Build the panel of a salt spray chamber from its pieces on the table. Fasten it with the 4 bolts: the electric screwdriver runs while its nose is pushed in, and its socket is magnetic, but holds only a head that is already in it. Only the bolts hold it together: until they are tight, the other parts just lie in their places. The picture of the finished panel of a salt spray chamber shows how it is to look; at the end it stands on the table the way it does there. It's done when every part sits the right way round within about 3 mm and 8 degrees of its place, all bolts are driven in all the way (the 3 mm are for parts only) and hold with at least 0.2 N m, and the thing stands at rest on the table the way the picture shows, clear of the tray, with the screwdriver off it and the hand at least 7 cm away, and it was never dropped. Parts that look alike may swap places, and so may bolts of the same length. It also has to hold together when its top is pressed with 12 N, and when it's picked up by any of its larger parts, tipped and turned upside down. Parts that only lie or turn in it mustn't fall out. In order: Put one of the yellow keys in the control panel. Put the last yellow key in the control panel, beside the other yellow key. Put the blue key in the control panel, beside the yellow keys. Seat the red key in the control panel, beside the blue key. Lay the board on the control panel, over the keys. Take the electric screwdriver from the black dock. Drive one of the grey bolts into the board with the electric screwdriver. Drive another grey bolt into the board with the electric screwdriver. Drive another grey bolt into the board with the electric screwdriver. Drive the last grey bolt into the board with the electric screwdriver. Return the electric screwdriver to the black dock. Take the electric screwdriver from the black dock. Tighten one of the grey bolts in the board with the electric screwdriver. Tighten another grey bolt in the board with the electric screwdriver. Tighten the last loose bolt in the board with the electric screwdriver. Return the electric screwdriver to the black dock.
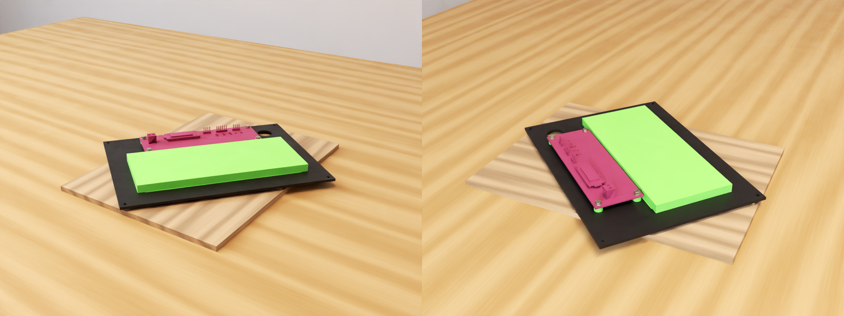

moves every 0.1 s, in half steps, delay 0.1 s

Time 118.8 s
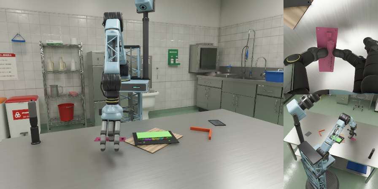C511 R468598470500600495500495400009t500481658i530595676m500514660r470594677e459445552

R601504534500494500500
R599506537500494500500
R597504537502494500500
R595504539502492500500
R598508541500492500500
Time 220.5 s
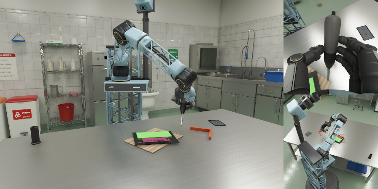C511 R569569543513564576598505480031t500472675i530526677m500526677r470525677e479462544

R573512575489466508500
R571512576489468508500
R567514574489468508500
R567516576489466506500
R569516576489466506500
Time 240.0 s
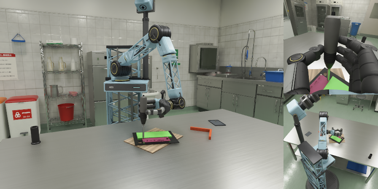C511 R505571500425500434434497575031t500472675i530526677m500526677r470525677e530461571

hold
hold
hold
hold
hold
hold
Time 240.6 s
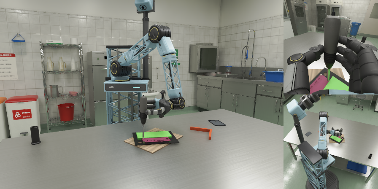C511 R505571500425500434434497575031t500472675i530526677m500526677r470525677e530461571

hold
hold
hold
R500496502
hold
hold
R498498500
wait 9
Rm500484494
hold
hold
hold
hold
R498498498
hold
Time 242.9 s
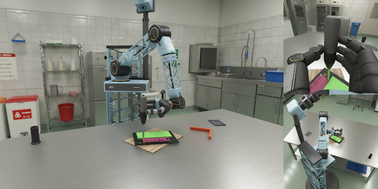C511 R505570500425500434434497575031t500472675i530526677m500526677r470525677e530460571

hold
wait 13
R498500500
hold
R498500500
R498500500
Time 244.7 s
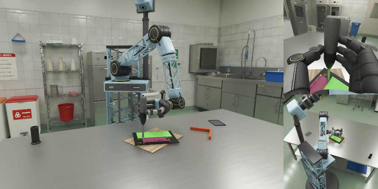C511 R504571500425500434434497575031t500472675i530526677m500526677r470525677e530461571

hold
hold
hold
hold
hold
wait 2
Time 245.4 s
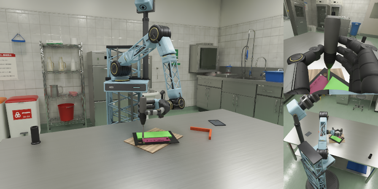C511 R504571500425500434434497575031t500472675i530526677m500526677r470525677e530461571

hold
hold
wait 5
R500500500
R500502500m500484495
R500502500
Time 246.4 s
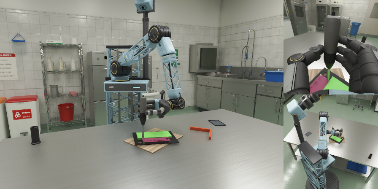C511 R504571500425500434434497575031t500472675i530526677m500526677r470525677e530461571

R500502500
R500502500
R500502500
hold
hold
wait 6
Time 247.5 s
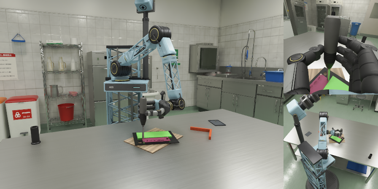C511 R504572500425500434434497575031t500472675i530526677m500526677r470525677e531462570

hold
hold
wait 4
R498502500
R498504500
R500506500
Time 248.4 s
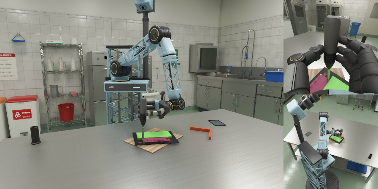C511 R504572500425500434434497575031t500472675i530526677m500526677r470525677e531462570

R500506500r500483494
R500508500
hold
hold
hold
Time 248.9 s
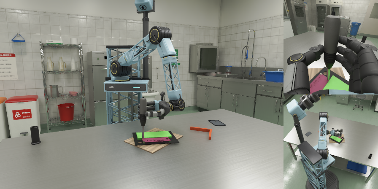C511 R504573500425500434434498575031t500472675i530526677m500526677r470525677e531463570

hold
hold
hold
hold
hold
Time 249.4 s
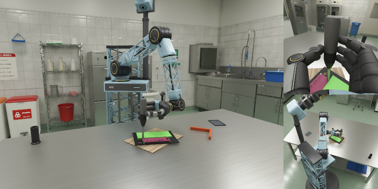C511 R504573500425500434434497575031t500472675i530526677m500526677r470525677e531463570

hold
R500504500
hold
hold
R500504500
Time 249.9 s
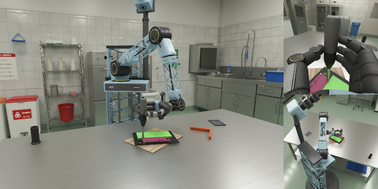C511 R504573500425500434434497575031t500472675i530526677m500526677r470525677e531463570

hold
hold
R498502500
R498496500
R500494500
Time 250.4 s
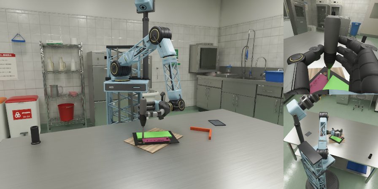C511 R504573500425500434434497575031t500472675i530526677m500526677r470525677e531463570

R500496500
hold
hold
hold
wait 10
R491498493505500493500
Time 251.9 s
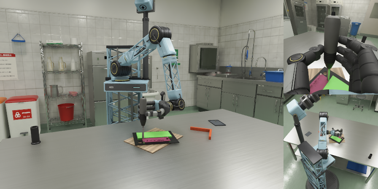C511 R504573500425500434434497575031t500472675i530526677m500526677r470525677e531462570

R481496485512500486500
R472496476517500479500
R467498473520500474500
R467498473522500474500i500485495e421438490
R465500473522500474500
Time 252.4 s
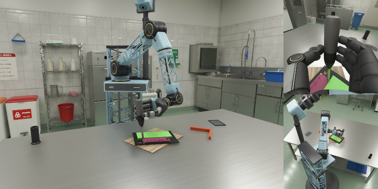C511 R499573495426517435434498575031t500472675i530526677m500526677r470525677e521453569

R470502475520500474500
R474502478517500479500
R483494484512500486500
R490484489
R493474495
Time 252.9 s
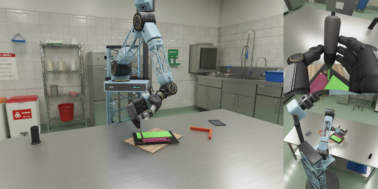C511 R493574489431542441434497575031t500471676i530526677m500526677r470525677e504441568

R493472495
R493482495
R496492499
hold
hold
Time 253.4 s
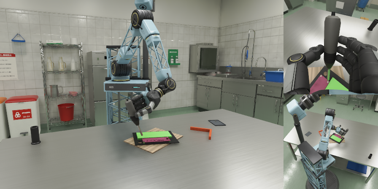C511 R491570488432543441434498575031t500471676i530526677m500526677r470525677e502438570

hold
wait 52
R505492505500502498500
R515484516499506496500
R532484533496514490500
R551492553495524483500
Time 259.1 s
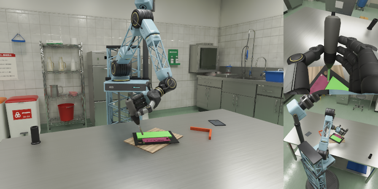C511 R492569489431543441434498576031t500471676i530526677m500526677r470525677e502437571

R565500564496530476500
R572502571496532476500
R574502571496532476500
R576502569497532478500
R574502569497532478500
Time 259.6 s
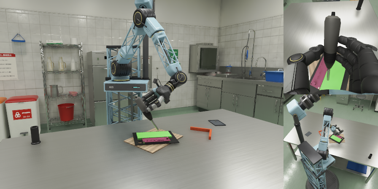C511 R508568506428555457457513589031t500471676i530526677m500526677r470525677e506435575

R574504569498532478500
R574506567498534478500
R576510567499534480500
R578512568499532482500e516512497
R576512571499532482500
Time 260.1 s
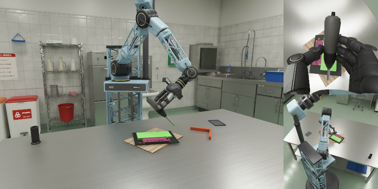C511 R528570524430568477488521597031t500471676i530526677m500526677r470525677e511435577

R572512571499532482500
R572512571501532482500
R572510569501530482500
R569510566501532484500
R571512566501532484500
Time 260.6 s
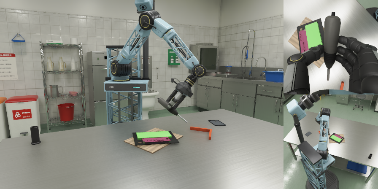C511 R547574543438578495518521596031t500471676i530526677m500526677r470525677e515438578

R572516569504532485500
R572516569504530485500
R574514567504530485500
R574512567504532485500
R576512567506532487500
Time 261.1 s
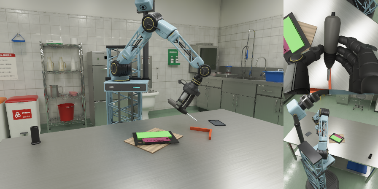C511 R566578561449585512546515587031t500471676i530526677m500526677r470525677e520441579

R576510569506530487500
R576510569506530487500
R576508567508532489500
R576508567508532489500
R578508568508530489500
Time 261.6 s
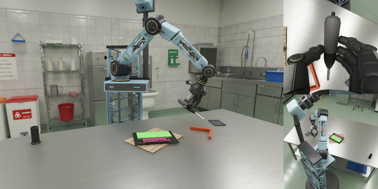C511 R586581580464589528570506571031t500471676i530526677m500526677r470525677e525445579

R577508573510530488500
R576506571511530490500
R574506569511530490500
R574502571513530490500
R572500569513532492500
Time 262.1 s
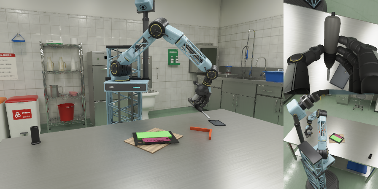C511 R606584598481588543586495550031t500471676i530526677m500526677r470525677e530450580

R571500566513530492500
R569504566513528492500
R557512550511522494500
R534522523508514497500
R516522501
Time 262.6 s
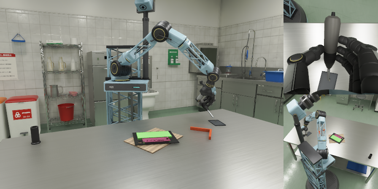C511 R624585615497584555595486527031t500471676i530526677m500526677r470525677e535456580

hold
hold
R500498500
hold
hold
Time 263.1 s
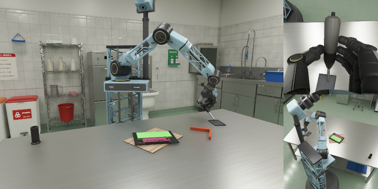C511 R626589616499583556596485524031t500471676i530526677m500526677r470525677e537459578

R498496500
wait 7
R500498498
R501500492
R502504486
R502502486
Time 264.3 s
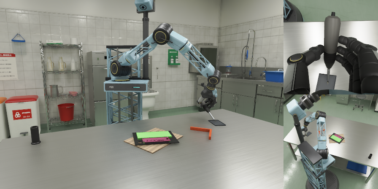C511 R626589615499583556596485524031t500471676i530526677m500526677r470525677e537459578

R502500488
R501500492
R501502494
R501502496
R501500494
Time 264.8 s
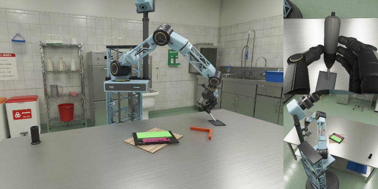C511 R627590612499583556596485524031t500471676i530526677m500526677r470525677e537461577

R500498490
R503498483
R505498479
R507498479
R507496479
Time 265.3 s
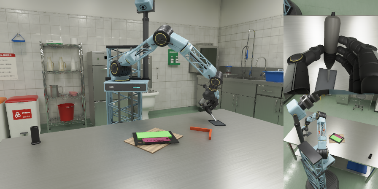C511 R628591609499583556596485524031t500471676i530526677m500526677r470525677e537462576

R507496481
R507498481
R505498481
R505498479
R505498479
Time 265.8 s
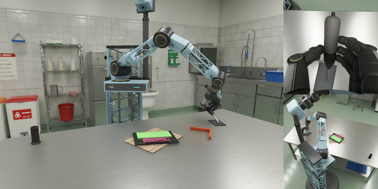C511 R630591604499583556596485524031t500471676i530526677m500526677r470525677e538465575

R505500479
R507498479
R508496476
R507496479
R505498481
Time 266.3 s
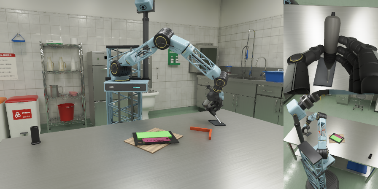C511 R632591598499583556596484524031t500471676i530526677m500526677r470525677e538467574

R504498485
hold
hold
hold
hold
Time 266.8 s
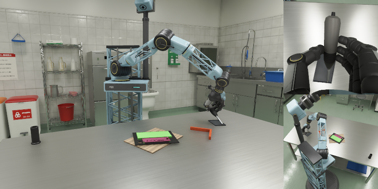C511 R633591595499583556596484524031t500471676i530526677m500526677r470525677e538469573

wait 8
R500498498
R497498496
hold
R497498496
R497498496500498502500
R499498494499496506500
R501498496496494513500
